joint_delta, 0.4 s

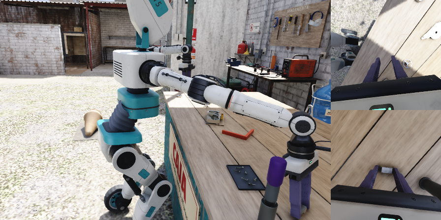R joints 82 88 -101 36 -80 69 27, 255 -847 15, 4 -19 -98, -98 -21 0, 53. L joints 103 41 -90 99 99 -95 -10, 477 187 164, 5 -1 -100, 93 37 5, 39. Torso joints 265. Base. Camera -343 -1133 479, 42 85 -31, 90 -44 3

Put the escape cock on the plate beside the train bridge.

R500500500500500500500477 B500500500
